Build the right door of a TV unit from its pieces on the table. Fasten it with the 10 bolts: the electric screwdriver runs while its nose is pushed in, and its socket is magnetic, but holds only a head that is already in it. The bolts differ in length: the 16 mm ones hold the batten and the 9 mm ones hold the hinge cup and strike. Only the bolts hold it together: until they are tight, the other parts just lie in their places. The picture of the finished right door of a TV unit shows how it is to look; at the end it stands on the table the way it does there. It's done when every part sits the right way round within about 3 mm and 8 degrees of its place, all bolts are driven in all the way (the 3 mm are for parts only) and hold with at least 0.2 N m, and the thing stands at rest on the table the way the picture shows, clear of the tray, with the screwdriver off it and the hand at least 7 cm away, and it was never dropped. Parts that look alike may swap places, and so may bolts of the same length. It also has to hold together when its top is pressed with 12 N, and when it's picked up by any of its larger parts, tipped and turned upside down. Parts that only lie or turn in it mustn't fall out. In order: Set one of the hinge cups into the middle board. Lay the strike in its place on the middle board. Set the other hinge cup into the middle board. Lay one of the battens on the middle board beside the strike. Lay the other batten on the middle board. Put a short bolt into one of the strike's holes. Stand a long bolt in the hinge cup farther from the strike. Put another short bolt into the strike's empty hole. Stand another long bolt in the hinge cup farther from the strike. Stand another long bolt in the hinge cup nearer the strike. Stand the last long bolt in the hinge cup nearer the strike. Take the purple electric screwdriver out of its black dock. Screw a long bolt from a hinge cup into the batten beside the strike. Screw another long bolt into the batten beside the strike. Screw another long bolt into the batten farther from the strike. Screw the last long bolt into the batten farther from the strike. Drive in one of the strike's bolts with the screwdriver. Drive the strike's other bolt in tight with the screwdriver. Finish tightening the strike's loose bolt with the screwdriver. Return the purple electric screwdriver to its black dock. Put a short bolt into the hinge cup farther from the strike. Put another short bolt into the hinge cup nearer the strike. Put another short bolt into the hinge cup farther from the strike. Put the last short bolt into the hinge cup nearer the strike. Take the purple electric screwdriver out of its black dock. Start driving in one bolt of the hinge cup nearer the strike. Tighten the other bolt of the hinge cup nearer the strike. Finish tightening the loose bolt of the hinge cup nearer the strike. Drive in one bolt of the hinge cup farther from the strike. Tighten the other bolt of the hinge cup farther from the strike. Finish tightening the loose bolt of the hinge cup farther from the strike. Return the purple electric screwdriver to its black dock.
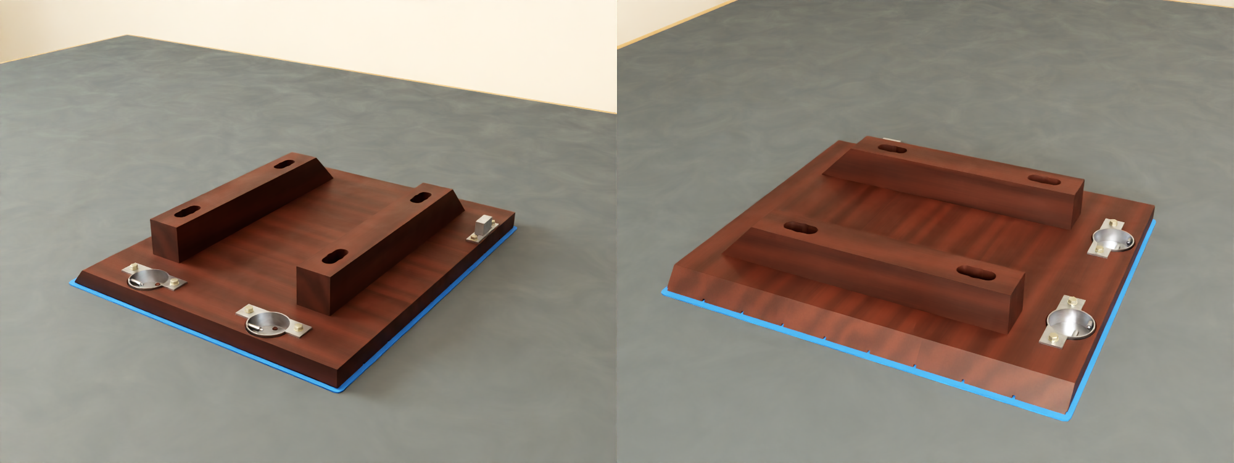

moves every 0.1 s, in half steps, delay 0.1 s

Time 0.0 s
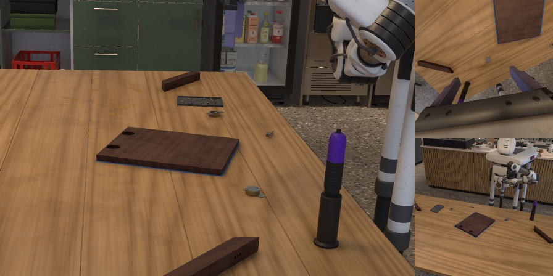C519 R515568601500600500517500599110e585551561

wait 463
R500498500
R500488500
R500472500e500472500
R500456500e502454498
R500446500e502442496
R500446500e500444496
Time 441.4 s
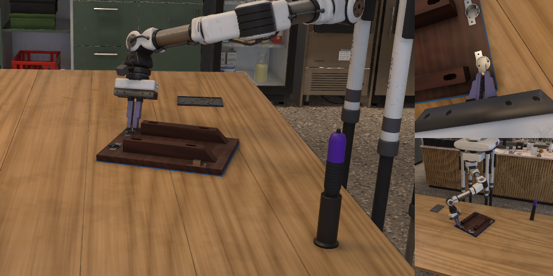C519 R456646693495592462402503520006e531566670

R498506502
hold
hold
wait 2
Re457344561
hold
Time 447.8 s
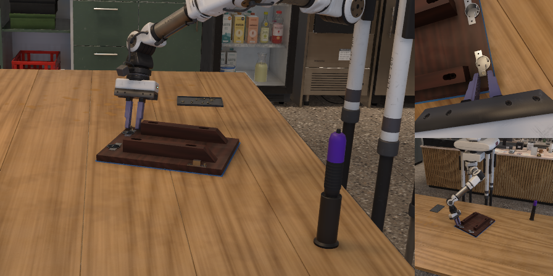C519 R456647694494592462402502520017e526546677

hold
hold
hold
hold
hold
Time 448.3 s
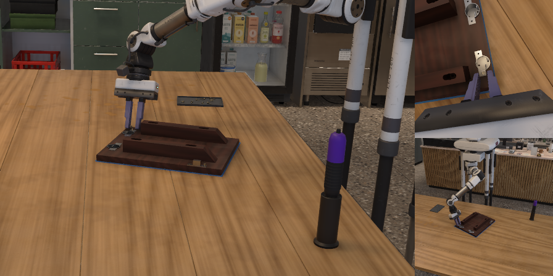C519 R456647694494592462402502520017e526546677

hold
hold
hold
hold
hold
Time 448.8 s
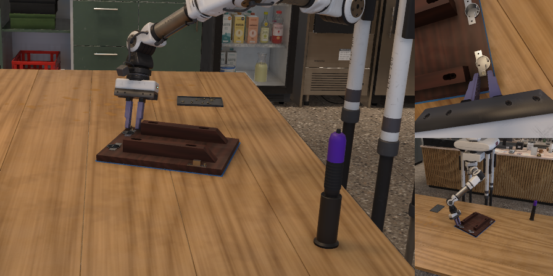C519 R456647694494592462402502520017e526546677

hold
hold
hold
hold
hold
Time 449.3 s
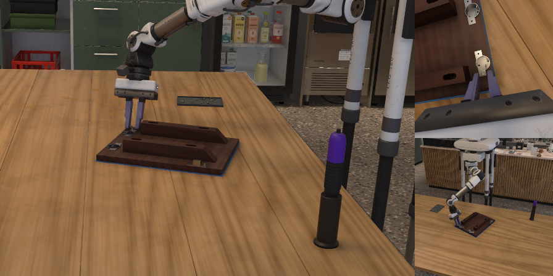C519 R456647694494592462402502520017e526546677

hold
hold
hold
hold
hold
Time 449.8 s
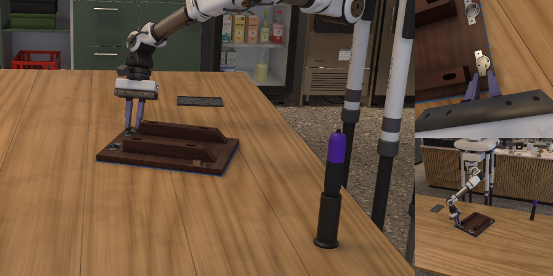C519 R456647694494592462402502520017e526546677

hold
hold
hold
hold
hold
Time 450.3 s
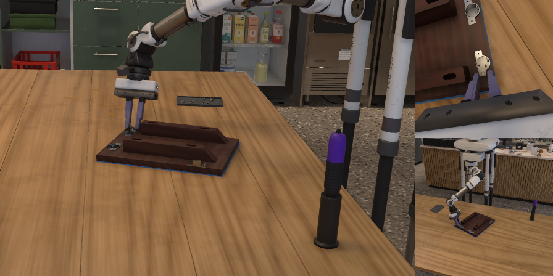C519 R456647694494592462402502520017e526546677

hold
hold
hold
hold
hold
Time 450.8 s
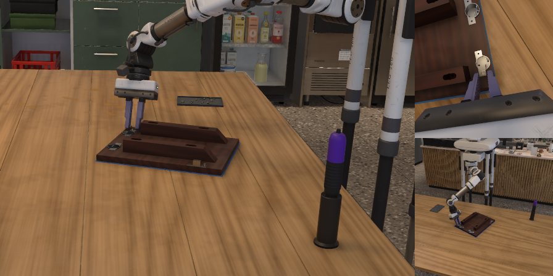C519 R456647694494592462402502520017e526546677

hold
hold
hold
hold
hold
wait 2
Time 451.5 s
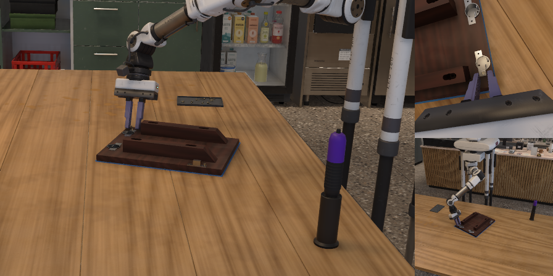C519 R456647694494592462402502520017e526546677

hold
hold
hold
hold
hold
hold
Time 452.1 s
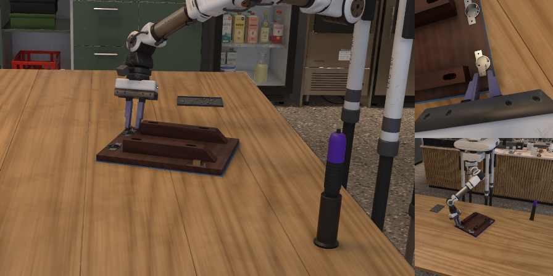C519 R456647694494592462402502520017e526546677

hold
hold
hold
hold
hold
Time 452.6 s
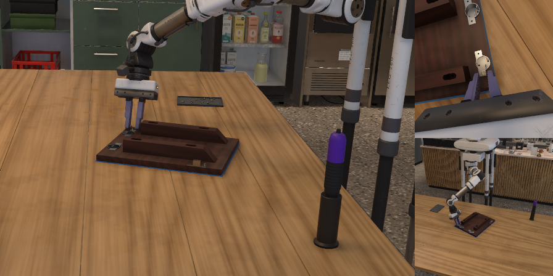C519 R456647694494592462402502520017e526546677

hold
hold
hold
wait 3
R498502500
R498496500500502500500
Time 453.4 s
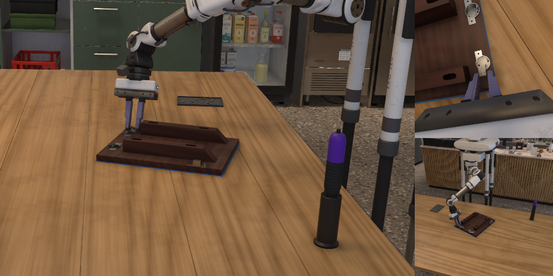C519 R456647694494592462402502520017e526546677

R498490498500504500500
hold
R502496498
hold
R502500500500500500491
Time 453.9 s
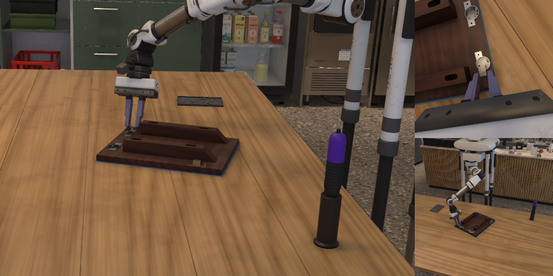C519 R456646693494592462402502522018e526545677

hold
R500498500
hold
hold
hold
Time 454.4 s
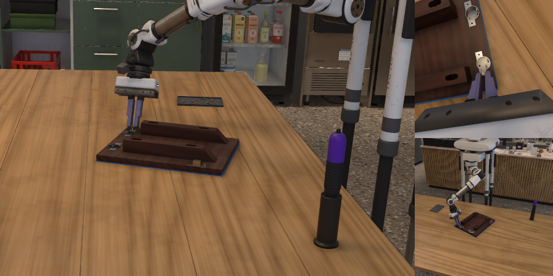C519 R456645693494592462402502522008e527545677

hold
hold
hold
hold
hold
